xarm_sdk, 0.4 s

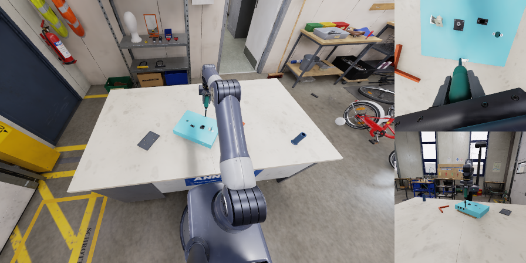R 715 8 218, -2 0 -100, 11 99 0, 31. Base. Head -6 54. Camera 15 146 843, 58 -6 -81, -10 -99 0
arm.set_servo_cartesian([714.8, 7.7, 218.4, -179.9, -1.0, 173.7])
arm.set_gripper_position(241)
base.move(0.0, 0.0, 0.0)
head.move(-5.9, 53.9)

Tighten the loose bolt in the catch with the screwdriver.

arm.set_servo_cartesian([714.7, 7.3, 212.6, -180.0, -1.0, 173.8])
arm.set_gripper_position(8)
base.move(0.0, 0.1, 0.0)
